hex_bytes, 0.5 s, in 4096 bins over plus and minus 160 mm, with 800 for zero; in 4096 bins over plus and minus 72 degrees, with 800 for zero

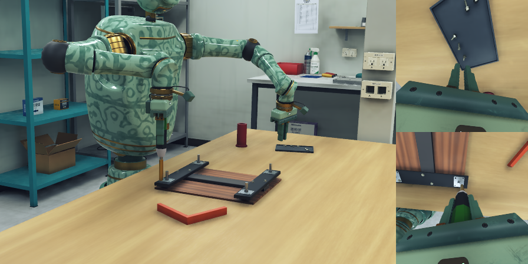R -102 348 1607, 0 100 0, -11 0 -99, 30. L 346 461 2206, -1 98 18, -73 12 -68, 12. Base. Camera 502, 0 20 98, 100 -2 0

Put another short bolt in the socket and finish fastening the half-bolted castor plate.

7F87FA7F9800800800FED800800800800800800E46800800800
